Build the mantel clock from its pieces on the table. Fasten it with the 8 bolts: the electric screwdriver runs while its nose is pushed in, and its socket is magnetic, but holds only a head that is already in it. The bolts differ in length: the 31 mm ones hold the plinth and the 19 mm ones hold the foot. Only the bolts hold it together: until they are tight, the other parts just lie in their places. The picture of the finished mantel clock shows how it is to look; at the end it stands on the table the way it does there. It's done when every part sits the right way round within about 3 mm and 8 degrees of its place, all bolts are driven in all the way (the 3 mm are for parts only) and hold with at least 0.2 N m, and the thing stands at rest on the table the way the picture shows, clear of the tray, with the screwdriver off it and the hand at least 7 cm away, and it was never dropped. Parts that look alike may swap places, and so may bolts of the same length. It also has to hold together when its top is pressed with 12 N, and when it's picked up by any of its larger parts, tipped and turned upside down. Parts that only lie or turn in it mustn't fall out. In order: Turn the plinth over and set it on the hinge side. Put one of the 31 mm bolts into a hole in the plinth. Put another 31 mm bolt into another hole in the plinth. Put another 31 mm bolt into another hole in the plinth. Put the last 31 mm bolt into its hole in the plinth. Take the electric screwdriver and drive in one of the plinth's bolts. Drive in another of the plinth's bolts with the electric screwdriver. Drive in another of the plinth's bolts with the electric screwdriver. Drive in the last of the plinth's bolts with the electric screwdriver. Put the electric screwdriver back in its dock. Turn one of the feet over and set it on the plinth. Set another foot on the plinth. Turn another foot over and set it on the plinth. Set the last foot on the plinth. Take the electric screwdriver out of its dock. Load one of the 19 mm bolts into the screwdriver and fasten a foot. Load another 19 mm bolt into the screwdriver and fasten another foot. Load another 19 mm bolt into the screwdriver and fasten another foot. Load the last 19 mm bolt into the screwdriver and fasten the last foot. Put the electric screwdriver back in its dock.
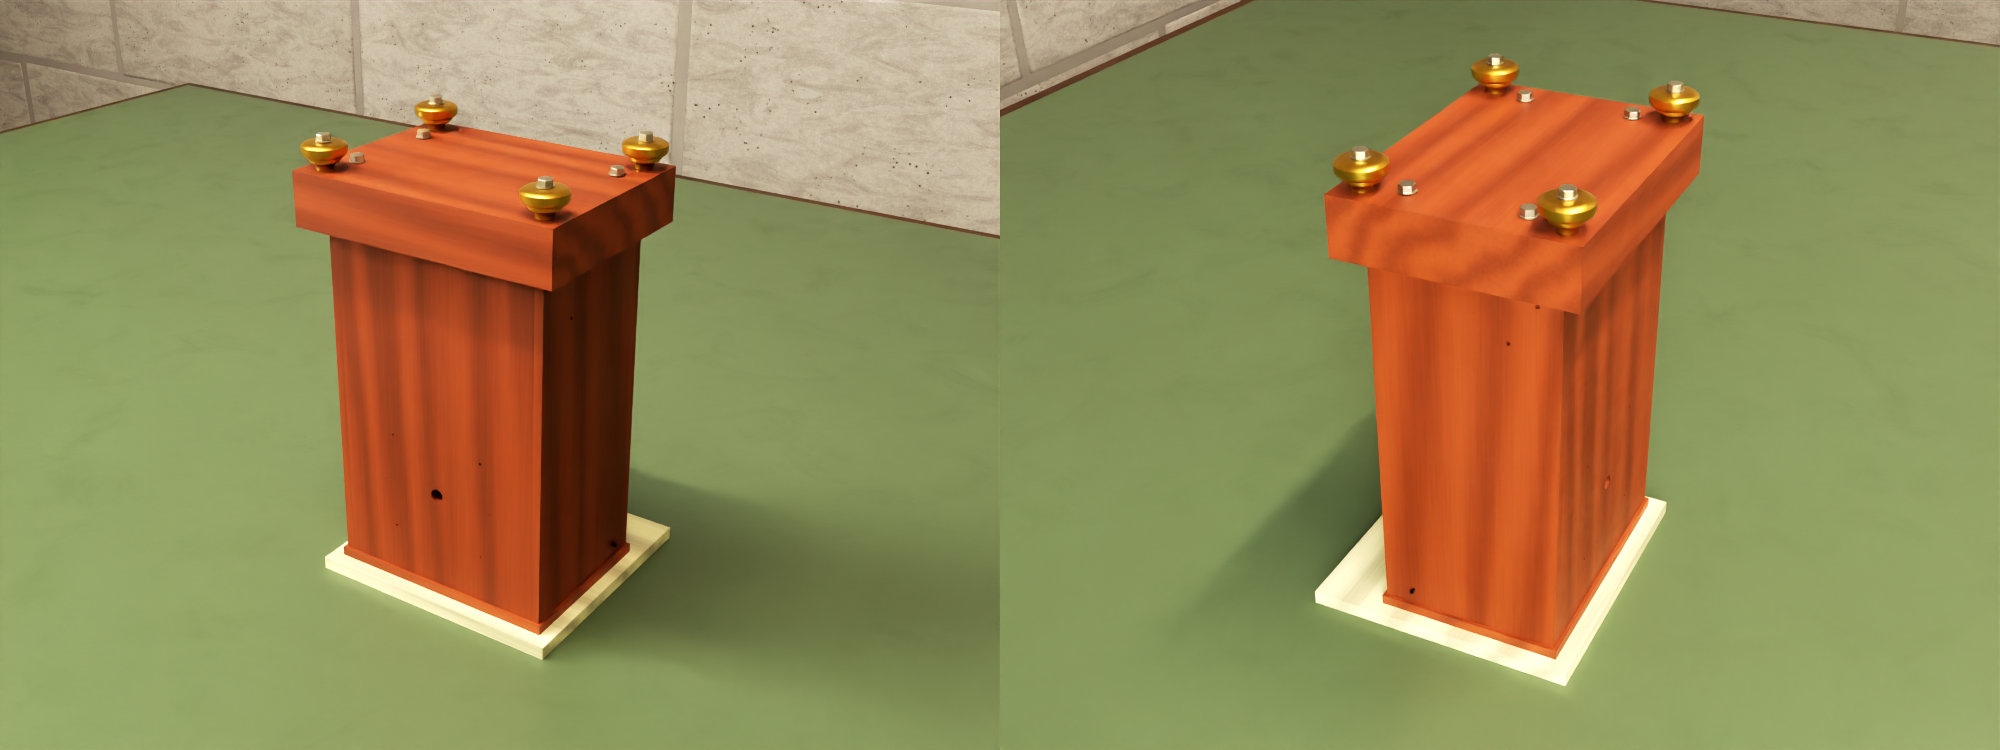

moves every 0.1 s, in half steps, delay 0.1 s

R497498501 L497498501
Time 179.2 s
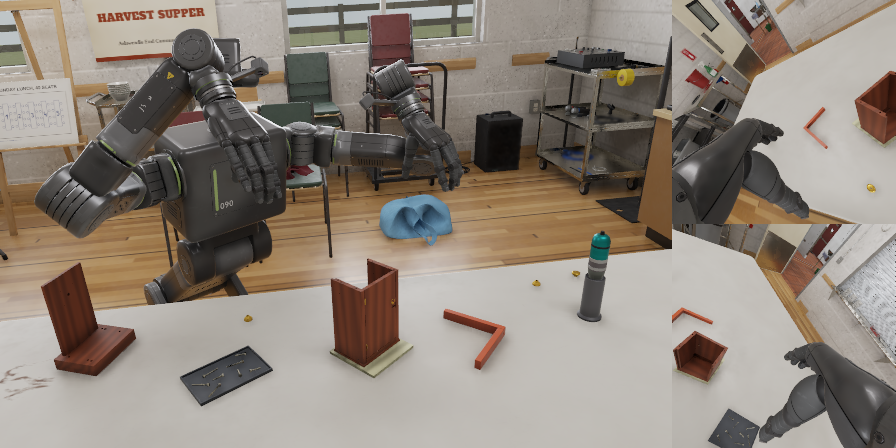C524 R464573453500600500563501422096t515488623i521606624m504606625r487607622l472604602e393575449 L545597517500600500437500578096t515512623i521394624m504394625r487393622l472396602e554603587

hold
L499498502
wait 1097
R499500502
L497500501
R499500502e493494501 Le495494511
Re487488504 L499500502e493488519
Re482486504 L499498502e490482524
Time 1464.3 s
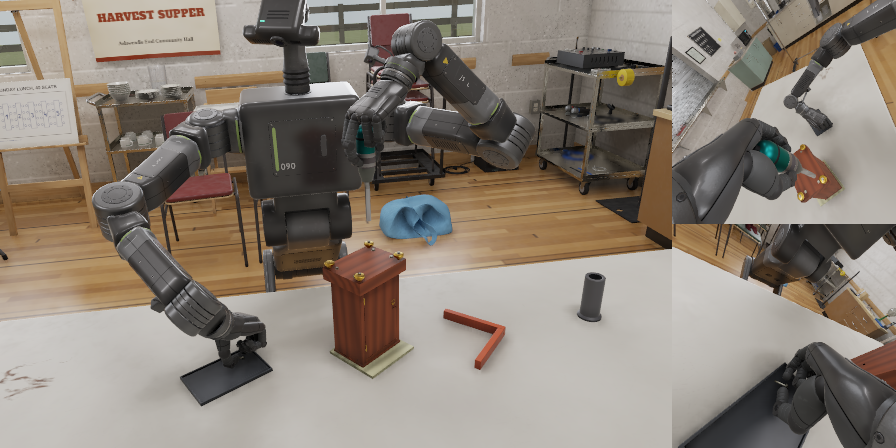C524 R445667463503600505546495589004t517533606i518561608m506543574r490541566l479539560e390598492 L512573483497600497579505561026t515472624i523432625m506430625r490457556l479458551e587578519

R498502504
hold
hold
hold
hold
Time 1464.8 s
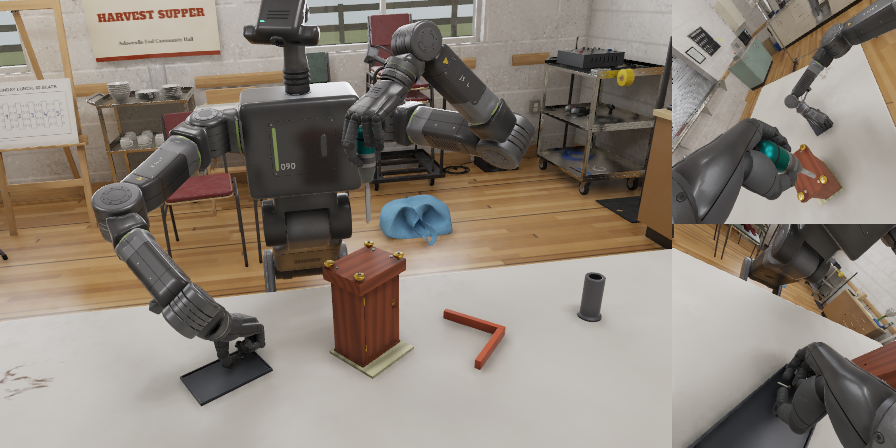C524 R445668463503600505546494589004t517533606i518561608m506543574r490541566l479539560e390598492 L512573483497600497579505561026t515472624i523432625m506430625r490457556l479458551e587578519

hold
R499500502
R499502502
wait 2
R499502502
hold
Rt501500501
Rt500501501i500498500
Rt500501500i500498499
R501502503t501503499i501496498m500500498r500500499l500500498
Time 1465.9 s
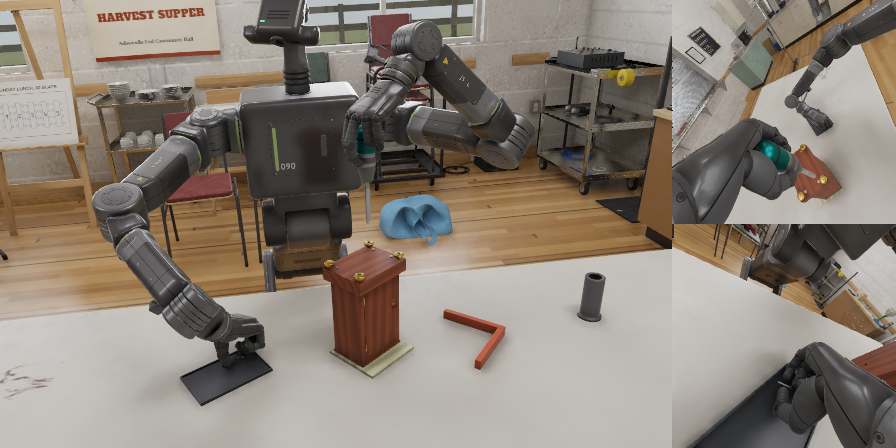C524 R445668463503600505546494589003t517534606i518560608m506543574r490541566l479539560e390598492 L512573483497600497579505561026t515472624i523432625m506430625r490457556l479458551e587578519

Rt501506498i501495497m500500497r500500497l500500497
R501502503i501495498m500500497l501500497
Rm500500497r500500497l501500497 Li499512496
R499496502t500502500i500498500m500500497r500500497
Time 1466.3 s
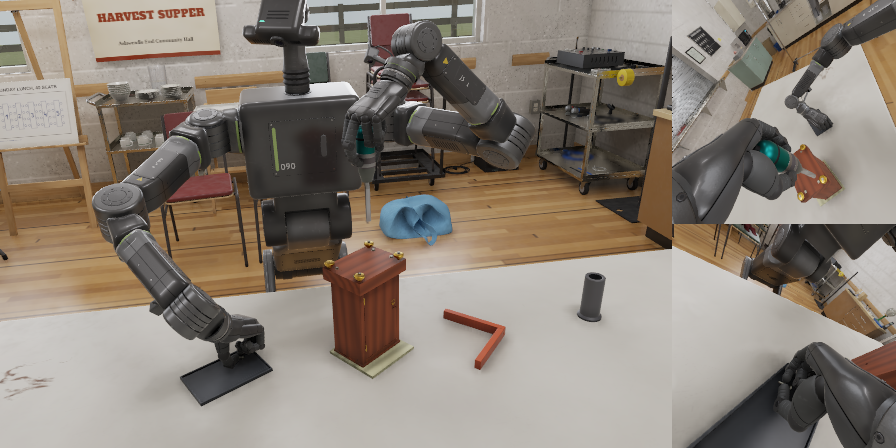C524 R445669463503600505546494589000t518539604i519555605m507543571r490541563l479539557e390598492 L512573483497600497579505561026t515472624i523432625m506430625r490457556l479458551e587578519

Rt500502500i500498500m500500497l500500498
Rt500503500i500497500m500500497r500500497l500500498
Rt500503499m500500497l500500498
Rt500504499i501496499m500500497r500501497l500501498
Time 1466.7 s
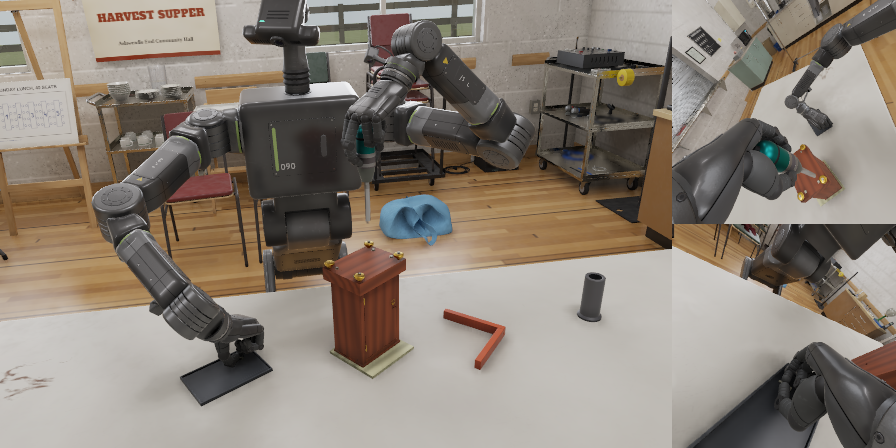C524 R445669463503600505546494589000t518540605i519554606m507543568r490541560l479539554e390598492 L512573483497600497579505561026t515473624i524432625m506430625r490457556l479458551e587578519

Rt500500501i500500501m500500497r500501497l500501498
Rt499498501i499502501m500501500r500501500l500501500
R501498503i499501501m500500502l500500501
R501500503t500499500i501500500m500500501r500500501
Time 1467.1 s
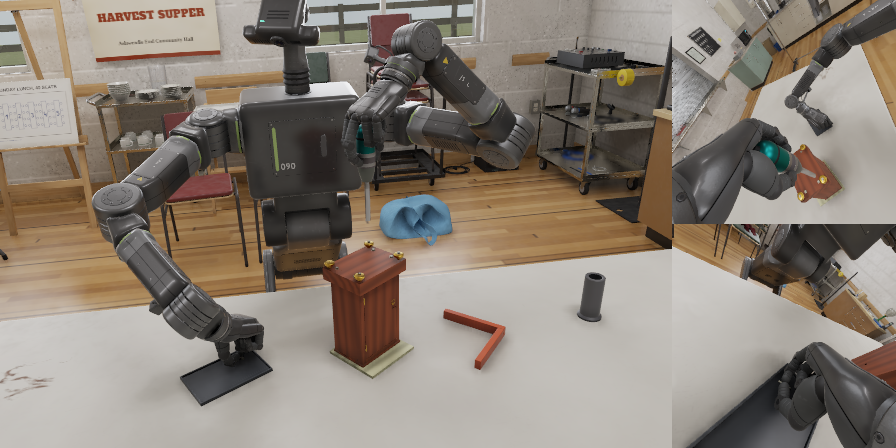C524 R445668463503600505546494589000t518540605i519554607m507544564r490541557l479540552e390598492 L512573483497600497579505561026t515473624i524432625m506430625r490457556l479458551e587578519

Rt500501501i500499501m500500509r500499508l500499507
R499502502t500504501i500496501
hold
Rt500499500i500500499
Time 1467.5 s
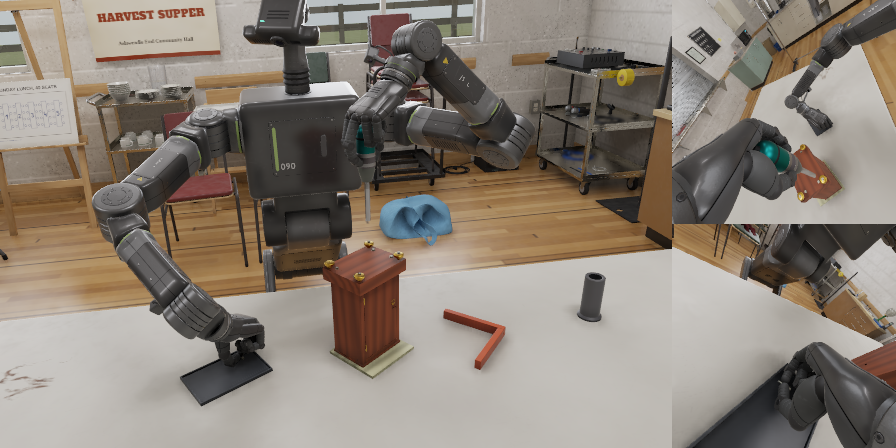C524 R445668463503600505546494589000t518540606i519553608m507543572r490540564l479539558e390598492 L512573483497600497579505561026t515473624i524432625m506430625r490457556l479458551e587578519

Rt501502498i501498498m500500499r500500499l500500499
Ri501497498m500500497r500500497l500500497
R499500502
Rt500502499m500500497r500500497l500500497
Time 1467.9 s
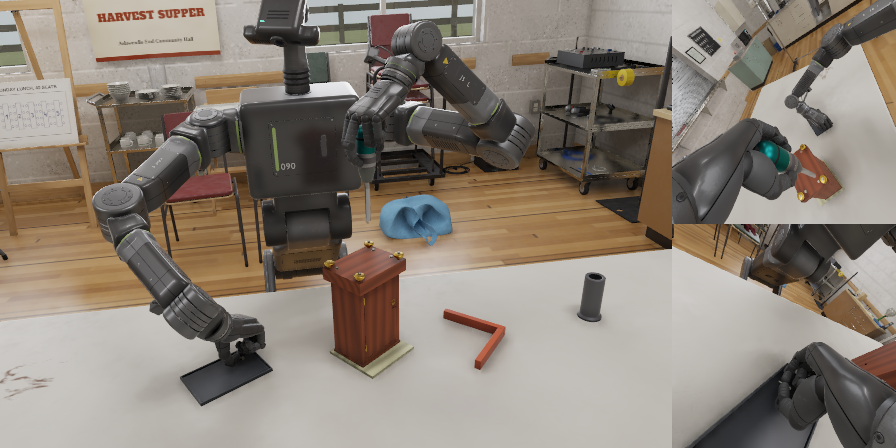C524 R445668463503600505546494589000t518540605i519553607m507544573r490540565l479539558e390598492 L512573483497600497579505561026t515473624i524432625m506430625r490457556l479458551e587578519

Rm500500497r500500497
R499502502m500500497l500501498
Rm500500497r500501498
hold
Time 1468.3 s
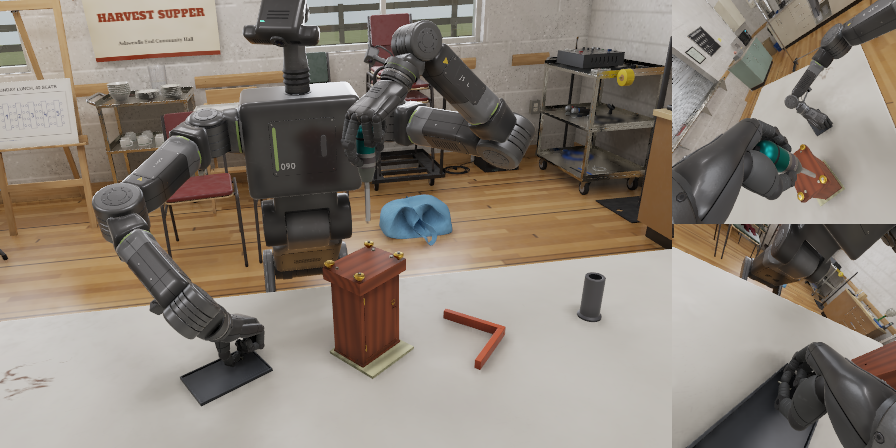C524 R445668463503600505546494589000t518540605i520553607m507544569r490540561l479540555e390598492 L512573483497600497579505561026t515473624i524432625m506430625r490457556l479458551e587578519

hold
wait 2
Re508588529
hold
Rt500504498i500497498r500500499l500500499
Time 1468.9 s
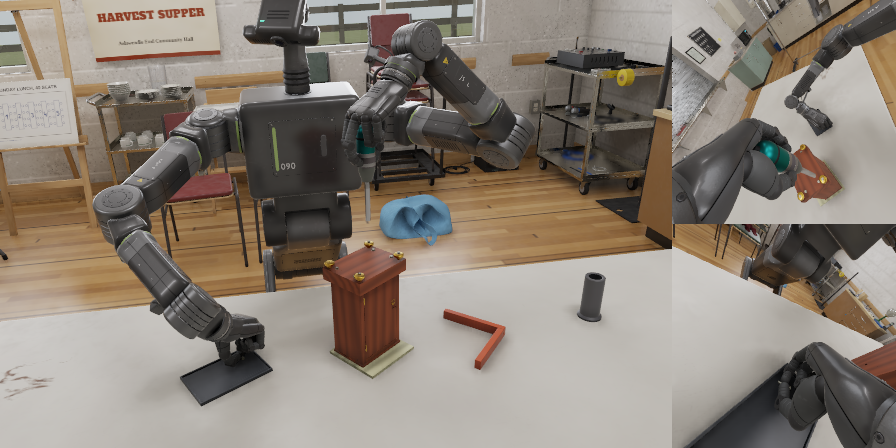C524 R446668463503600505545494589000t518540606i520553607m507544567r490541560l479540555e390602493 L512573483497600497579505561026t515473624i524432625m506430625r490457556l479458551e587578519

Rt500503499
Ri500497499
hold
Lt503473490
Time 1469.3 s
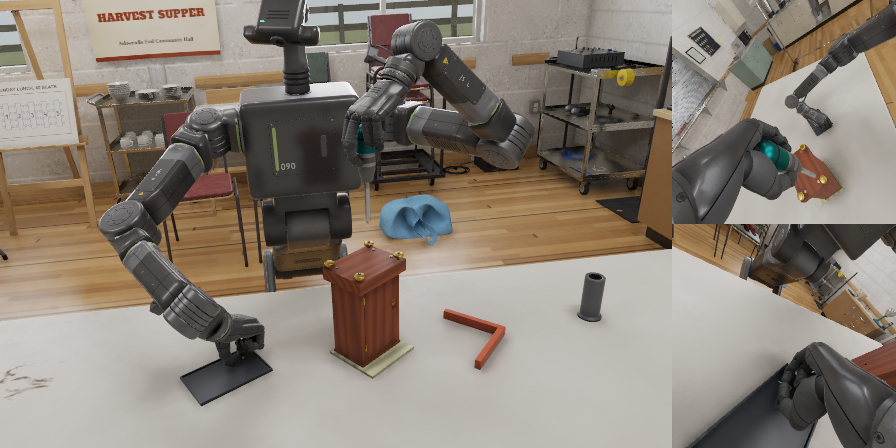C524 R445668463503600505546494589000t517540605i519553607m507544567r490541559l479540554e391609496 L512573483497600497579505561026t515473624i524432625m506430625r490457556l479458551e587578519

hold
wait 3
R499500502
R499498502
R499492502500500500500
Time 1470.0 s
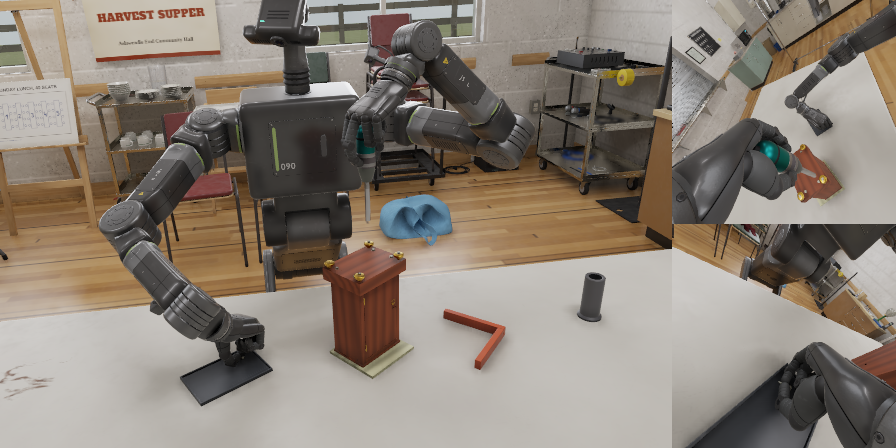C524 R445668463503600505546494589000t517540605i519553607m507544567r490541559l479540554e391609496 L512573483497600497579505561026t516473624i524432625m506430625r490457556l479458551e587578519

R498482504
R499480502t501504499i501496498
R499484502t501504498m500500499
Rt501505498i501495497m500501498r499501499l500501499
